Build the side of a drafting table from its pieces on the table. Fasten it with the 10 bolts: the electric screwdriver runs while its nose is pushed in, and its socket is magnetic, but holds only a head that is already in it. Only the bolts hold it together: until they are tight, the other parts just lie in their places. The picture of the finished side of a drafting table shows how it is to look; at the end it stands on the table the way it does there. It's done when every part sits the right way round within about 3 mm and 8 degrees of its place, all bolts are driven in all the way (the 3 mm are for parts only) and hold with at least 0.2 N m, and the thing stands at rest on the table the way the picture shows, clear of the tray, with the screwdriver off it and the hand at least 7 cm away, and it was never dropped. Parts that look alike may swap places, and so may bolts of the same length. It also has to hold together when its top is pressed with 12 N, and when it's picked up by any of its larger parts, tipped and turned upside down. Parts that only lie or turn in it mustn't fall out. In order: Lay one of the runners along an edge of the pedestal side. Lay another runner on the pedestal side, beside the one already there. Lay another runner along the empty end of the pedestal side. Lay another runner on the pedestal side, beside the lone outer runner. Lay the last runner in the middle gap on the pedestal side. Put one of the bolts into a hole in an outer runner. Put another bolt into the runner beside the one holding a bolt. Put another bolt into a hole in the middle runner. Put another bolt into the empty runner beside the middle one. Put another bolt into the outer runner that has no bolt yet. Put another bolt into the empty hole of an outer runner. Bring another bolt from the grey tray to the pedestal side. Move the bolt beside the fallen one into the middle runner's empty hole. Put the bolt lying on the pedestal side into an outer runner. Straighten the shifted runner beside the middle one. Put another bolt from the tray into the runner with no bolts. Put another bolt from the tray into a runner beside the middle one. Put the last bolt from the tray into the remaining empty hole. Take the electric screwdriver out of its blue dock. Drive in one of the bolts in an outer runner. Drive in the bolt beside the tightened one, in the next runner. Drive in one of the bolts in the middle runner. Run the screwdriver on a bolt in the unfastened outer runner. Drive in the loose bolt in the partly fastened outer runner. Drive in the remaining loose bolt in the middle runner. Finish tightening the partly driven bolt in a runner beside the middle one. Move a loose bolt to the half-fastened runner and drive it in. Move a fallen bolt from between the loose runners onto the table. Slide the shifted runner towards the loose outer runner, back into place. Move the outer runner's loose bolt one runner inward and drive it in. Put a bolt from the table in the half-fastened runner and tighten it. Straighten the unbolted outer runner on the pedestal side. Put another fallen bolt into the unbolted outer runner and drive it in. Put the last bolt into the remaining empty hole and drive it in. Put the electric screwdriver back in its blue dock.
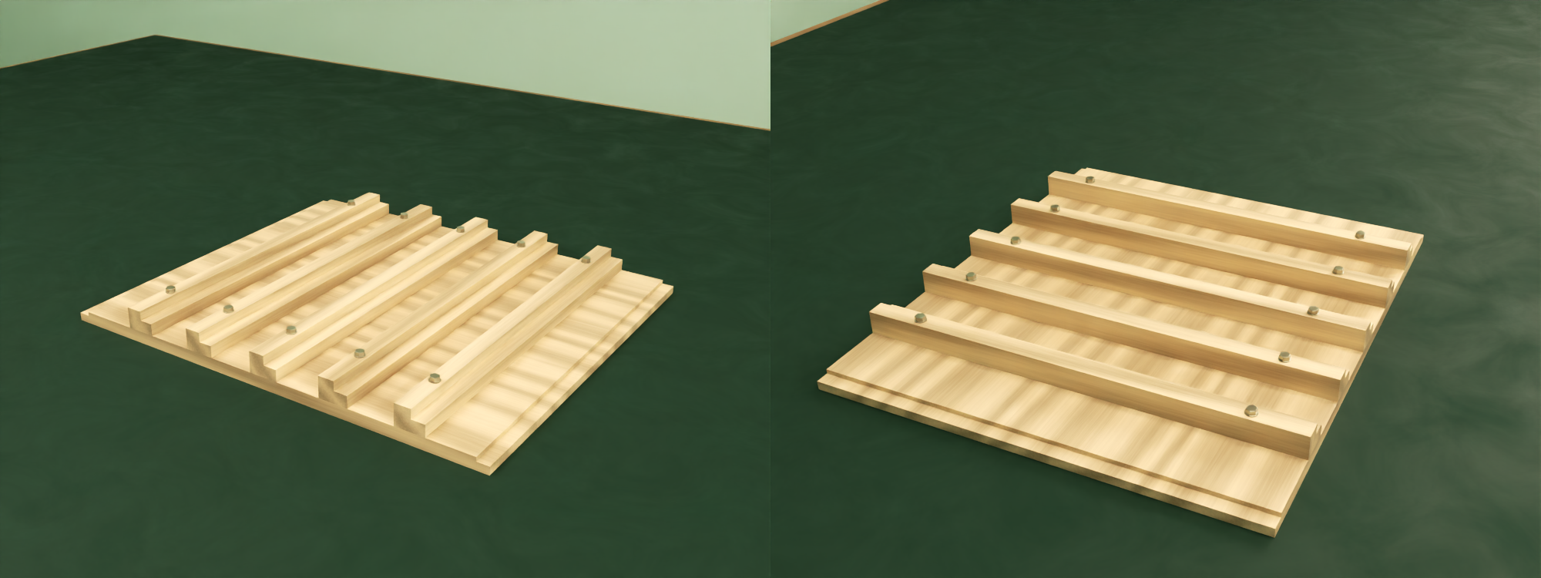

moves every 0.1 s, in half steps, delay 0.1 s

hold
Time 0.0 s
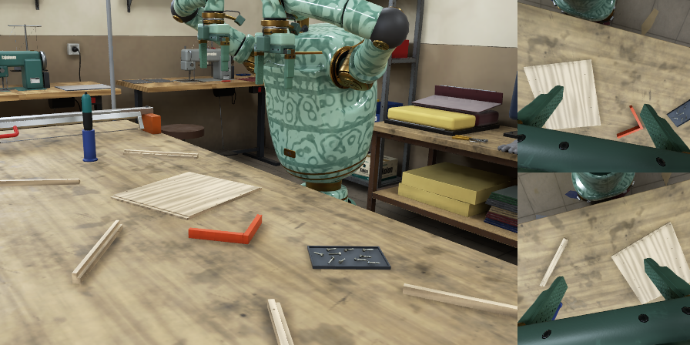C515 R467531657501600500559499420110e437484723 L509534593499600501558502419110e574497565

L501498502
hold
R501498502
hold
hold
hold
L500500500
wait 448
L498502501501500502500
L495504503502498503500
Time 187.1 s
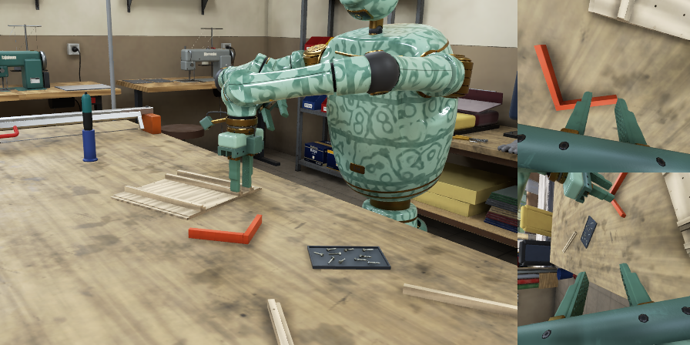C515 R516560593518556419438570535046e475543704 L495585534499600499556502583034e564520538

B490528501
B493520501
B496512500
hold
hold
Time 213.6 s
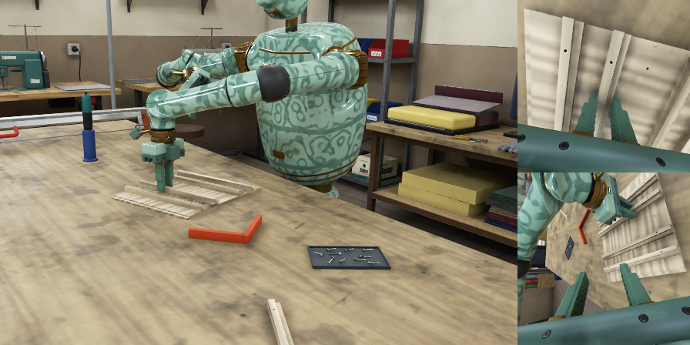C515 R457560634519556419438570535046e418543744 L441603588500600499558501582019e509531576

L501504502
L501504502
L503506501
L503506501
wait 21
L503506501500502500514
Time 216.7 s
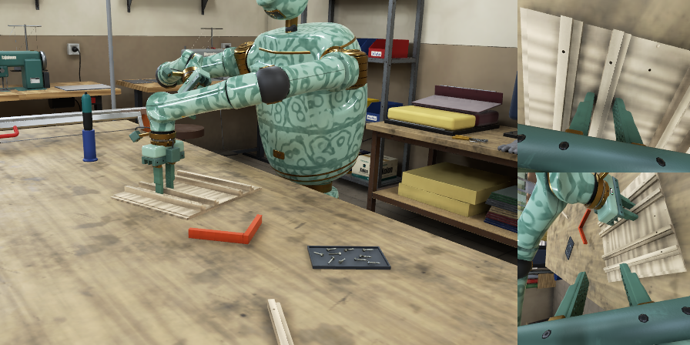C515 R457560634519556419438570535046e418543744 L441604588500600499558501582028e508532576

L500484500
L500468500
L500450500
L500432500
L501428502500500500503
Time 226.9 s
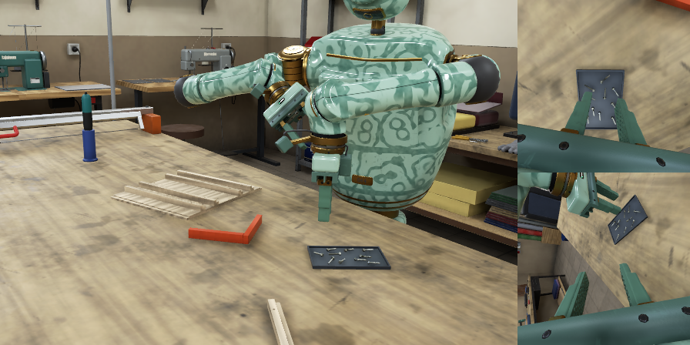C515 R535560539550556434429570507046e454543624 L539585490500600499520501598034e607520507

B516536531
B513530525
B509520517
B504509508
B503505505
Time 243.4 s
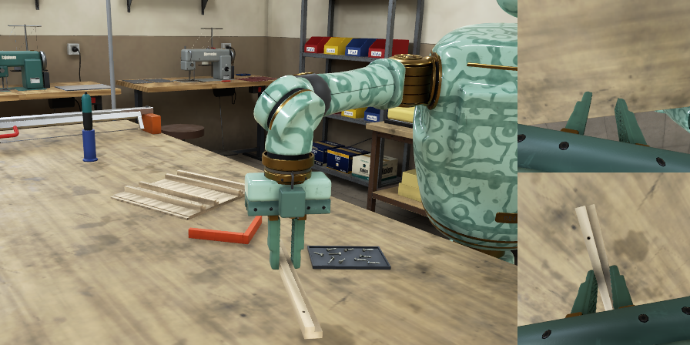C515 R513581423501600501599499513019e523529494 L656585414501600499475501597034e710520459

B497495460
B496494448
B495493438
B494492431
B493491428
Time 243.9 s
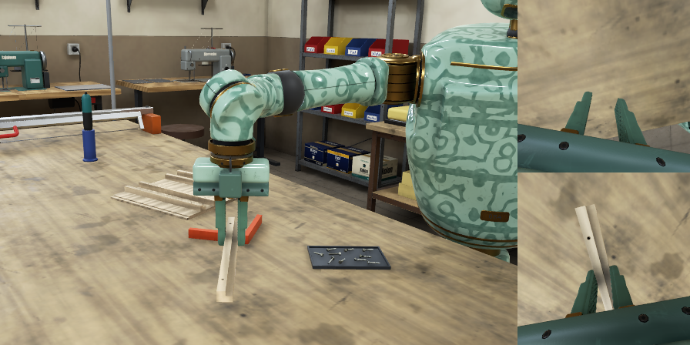C515 R489581446501600501600499498019e511529516 L630585416500600499490501600034e690520452

R499498503 B493491429
B494492435
B496493444
B497495456
R502498499501500502500 B498496471
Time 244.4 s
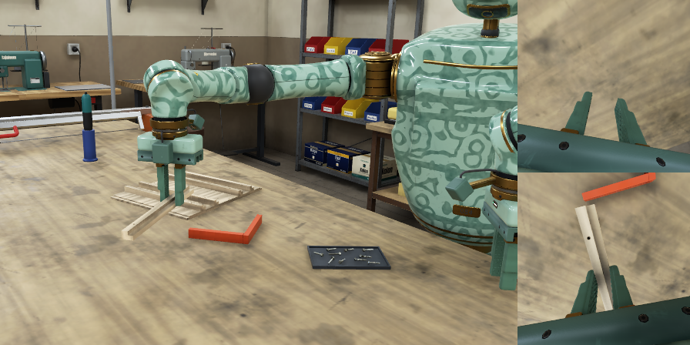C515 R461581491502600500597498474019e498529553 L590585428500600499514501599034e657520448

B499498486
B499498489
B499497479
B499495463
B499493449
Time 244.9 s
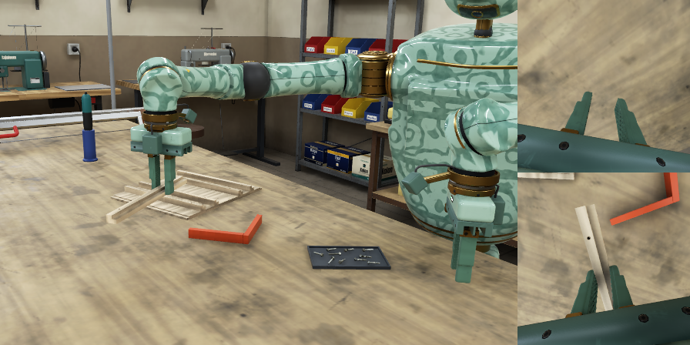C515 R454580507501600501594500467019e496529566 L578585433500600499522501597034e646520449

B499491438
B498490431
B498490427
B498490429
B498490433
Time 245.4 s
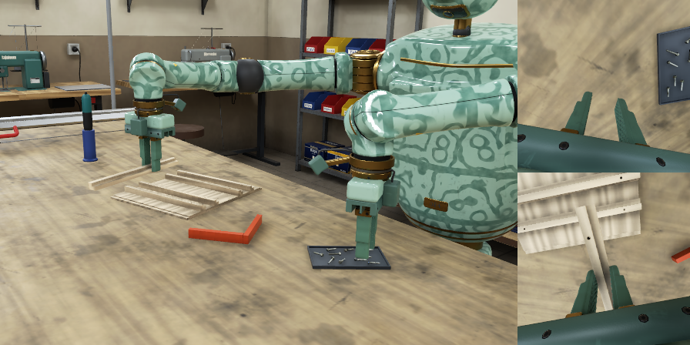C515 R439581554501600500584499446019e494529601 L544585454500600499544501590034e614520453

B499491442
B499493453
B499496468
B500498485
hold
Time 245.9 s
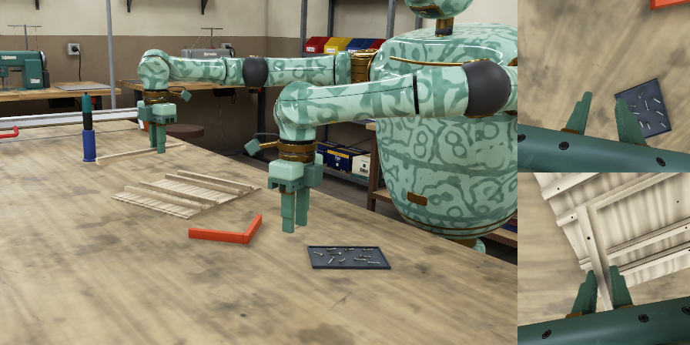C515 R436581595501600500572499431019e499529631 L519585478500600498560501580034e588520463

hold
hold
hold
hold
hold
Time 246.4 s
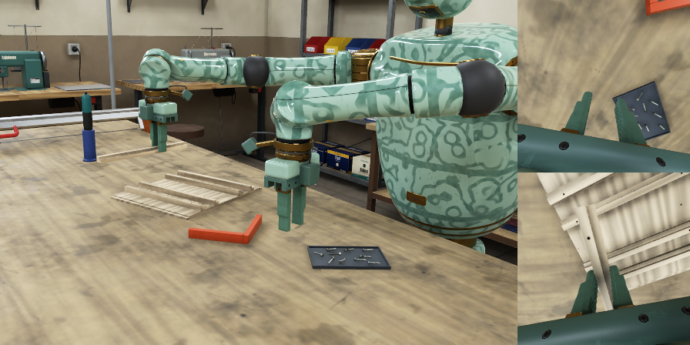C515 R436581596501600500572499430019e499529632 L518585478500600499561501579034e587520463

hold
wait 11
R501498502500496500500
R501498502500488500500
R502500503500476500500
R503502505500464500500
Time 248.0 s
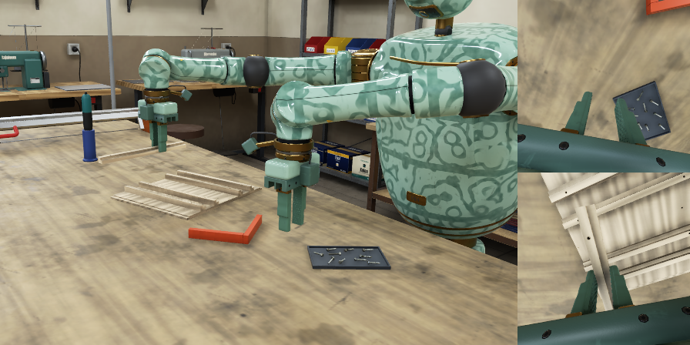C515 R436581596501600500576499435019e499528632 L518585478500600499561501579034e587520463

R503502508500452500500
R502502511500440500500
R502504511498432501500
R504504509498430501500
R503504512500430500500
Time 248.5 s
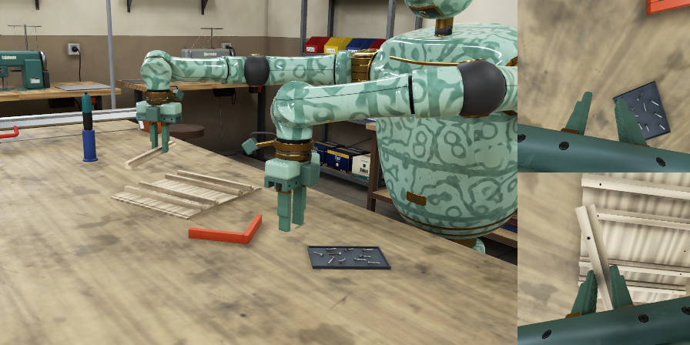C515 R437582599501600500598499481019e499528634 L518585478500600499561501579034e587520463

R502502511500428500500
R502504511500428500500
R502502511500428500500
R502502511500430500500
R504504509500432500500
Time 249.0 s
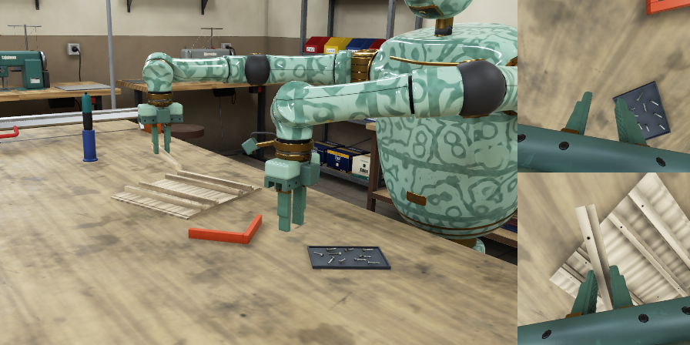C515 R437583602501600501589499545019e500527637 L518585478500600499561501579034e587520463

R504504509500438500500
R503502508500448500500
R502500506500462500500
R501500504498476501500
R501500502498488501500
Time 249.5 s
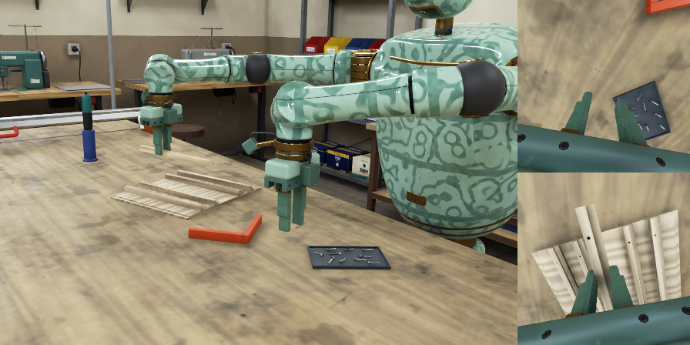C515 R437584605501600501559499581019e500527639 L518585478500600499561501579034e587520463

R501498502500496500500
R502498499
hold
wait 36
R503500501
R506508498
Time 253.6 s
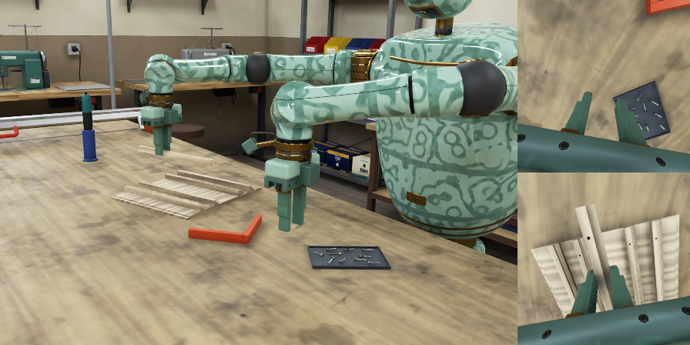C515 R437584605500600501556499583019e500527639 L518585478500600499561501579034e587520463

R514518496
R525534490
R533548488
R534554487502500499500
R533552485
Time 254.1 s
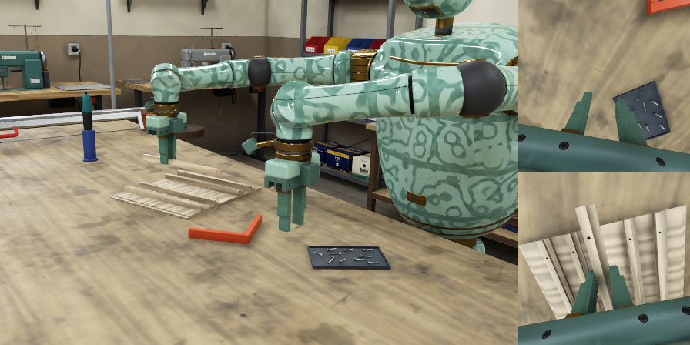C515 R442592603500600501556499583019e501530642 L518585478500600499561501579034e587520463

R527546489
R518536495
R509528499
R504520499
R503514501
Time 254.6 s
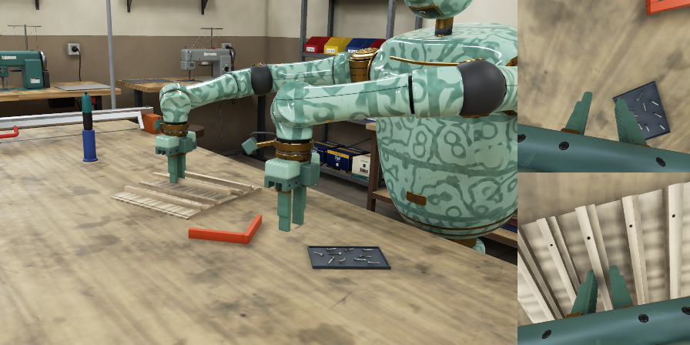C515 R447603600501600502556498583019e503535644 L518585478500600499561501579034e587520463

R500508500
hold
hold
hold
hold
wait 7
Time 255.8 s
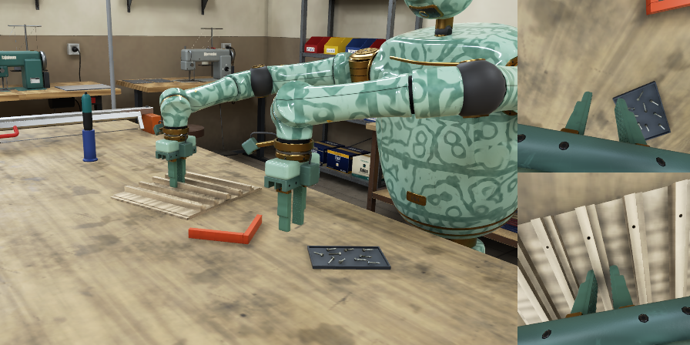C515 R447605600501600502556498583019e503536644 L518585478500600499561501579034e587520463

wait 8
R501500502
hold
R501502502
R502502499
R502502499
R500502500
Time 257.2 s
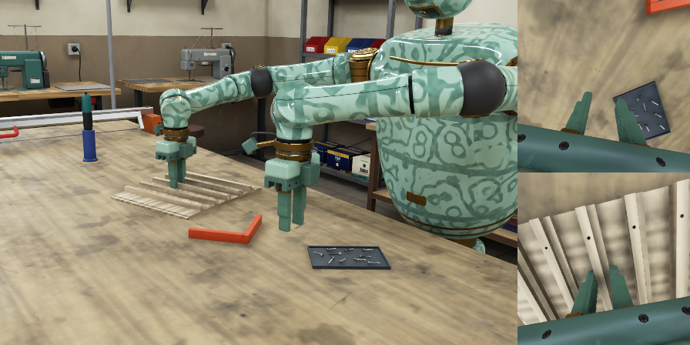C515 R447606600501600502556498583019e503537644 L518585478500600499561501579034e587520463

R501504502
hold
R501506502
R501508502
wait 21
R501508502500500500514
R501506502500500500509
hold
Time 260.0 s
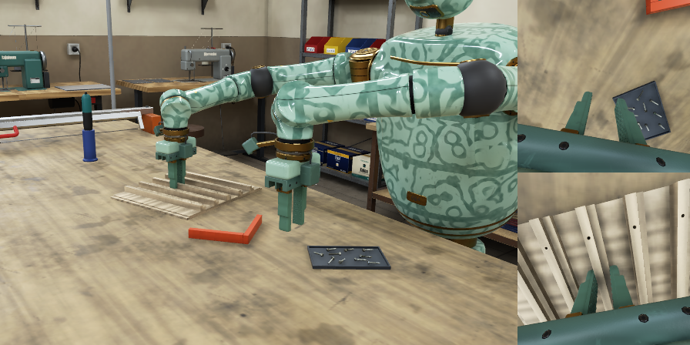C515 R447606600501600502556498583019e503537643 L518585478499600499561501579034e587520463

hold
R501500502500500500503
R501498502
R502488499
R502468499
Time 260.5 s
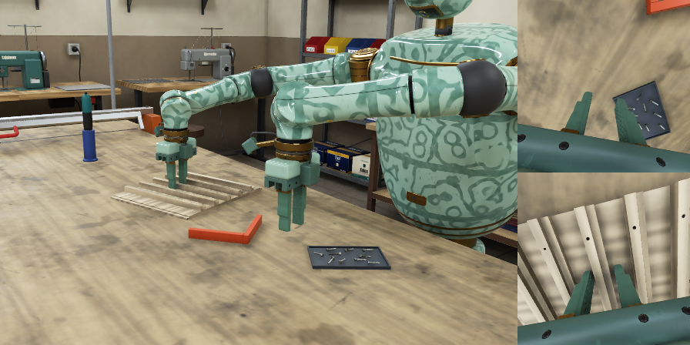C515 R447607600501600501556498583031e503537644 L518585478500600499561501579034e587520463

R502448499
R501430502
R501428502502500499503
R503440501
R503462501
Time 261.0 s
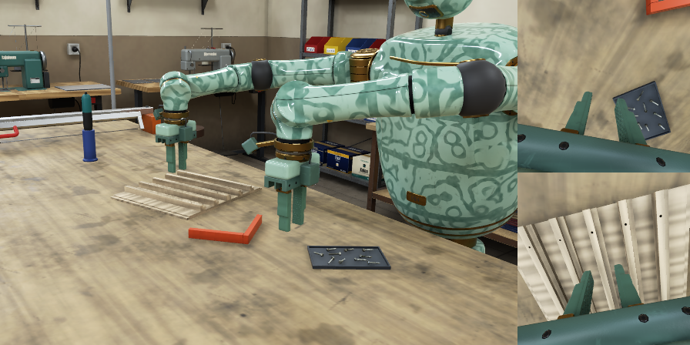C515 R447593600501600502556498583034e503531645 L518585478500600499561501579034e587520463

R501482502
hold
hold
hold
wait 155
R506496498
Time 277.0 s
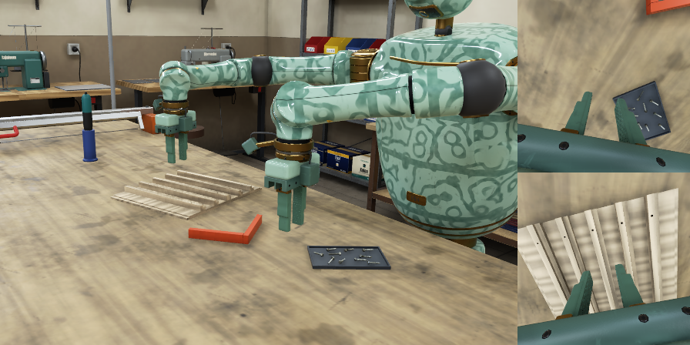C515 R448588600501600502556498583034e503529646 L518585478500600499561501579034e587520463

R513494498
R528490495
R546484493498500501500
R564478488
R582474486
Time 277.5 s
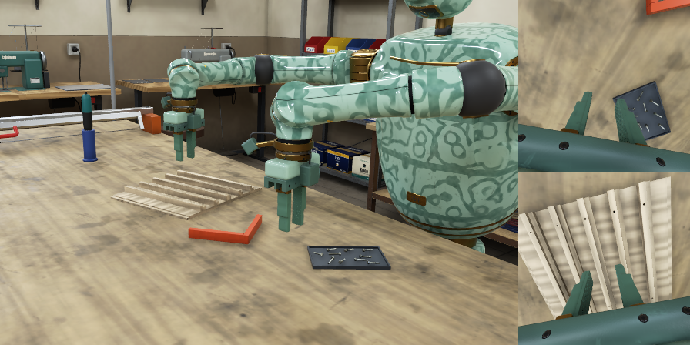C515 R455586599500600502556499583034e504528649 L518585478500600499561501579034e587520463

R593470484
R595468484
R595470484
R594472482
R585474484499500498500
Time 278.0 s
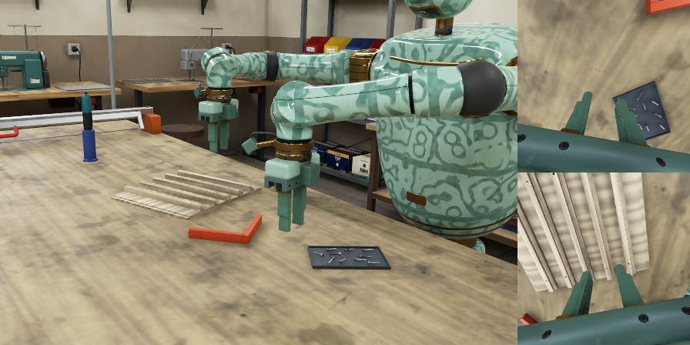C515 R478578595500600501556499583034e509526659 L518585478500600499561501580034e587520463

R572478488
R553484493
R534488497
R519492497
hold
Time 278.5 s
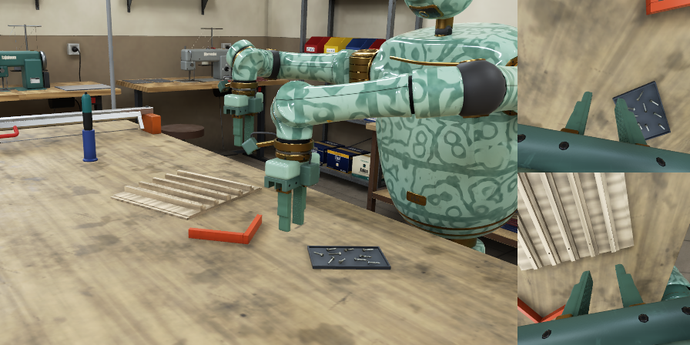C515 R493574592500600501556499583034e511525661 L518585478500600499561501579034e587520463

hold
hold
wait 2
B500496500
B500489500
B500481501
